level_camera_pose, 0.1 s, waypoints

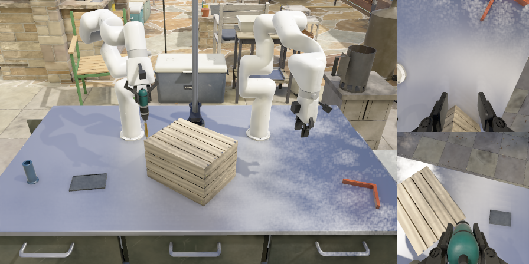R -212 597 1197, 11 90 -42, -96 0 -27, 34. L 419 727 1183, 0 100 0, 18 0 -98, 50. Camera 976, 0 53 85, 100 0 0
R447649549511590458404500473034 L605682546500600500518500402050

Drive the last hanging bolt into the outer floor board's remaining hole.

R447649549511590458404500473000 L605682546500600500519500402050
